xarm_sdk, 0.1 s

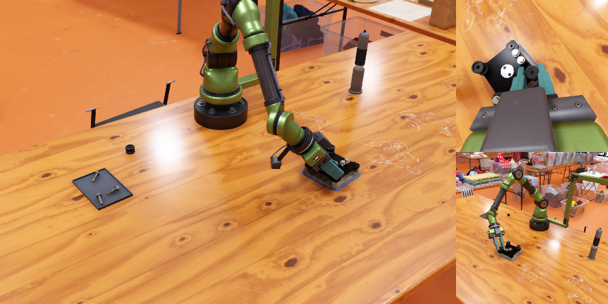R 465 25 50, 28 65 -71, 92 -39 1, 25. Camera 1199 -852 815, -68 50 -54, 59 81 1
arm.set_servo_cartesian([465.2, 24.6, 49.8, 179.4, -44.8, 67.8])
arm.set_gripper_position(228)

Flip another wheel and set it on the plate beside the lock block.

arm.set_servo_cartesian([466.5, 24.2, 48.8, 179.4, -44.8, 67.8])
arm.set_gripper_position(0)
